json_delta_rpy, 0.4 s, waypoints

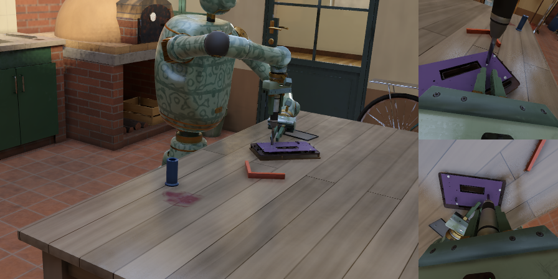R 486 -120 187, 0 0 -100, -41 -91 0, 31. L 475 -71 61, 14 -90 -40, -99 -15 0, 12. Base. Camera 1324 -1947 692, -50 81 -30, 84 54 5

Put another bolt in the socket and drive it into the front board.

{"right": {"position": {"x": -2.5, "y": -0.2, "z": 0.8}, "rotation": {"roll": 0.1, "pitch": -0.2, "yaw": 0.2}, "grip": 0.19}, "left": {"position": {"x": 0.5, "y": -0.3, "z": -0.4}}, "base": {"forward": 0.0, "left": 0.7, "turn_left": 0.0}}
